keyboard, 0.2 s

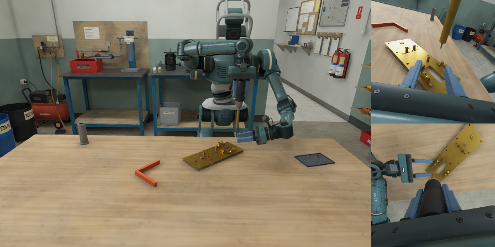R 245 279 1077, 0 100 1, -100 0 -5, 37. L 261 494 1073, -94 27 20, 21 0 98, 46. Base. Camera 1347, 0 37 93, 100 0 0

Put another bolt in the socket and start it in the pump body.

R> a32 f4 s17 j1 x10 L> a16 f12 s13 k1 l6 z10
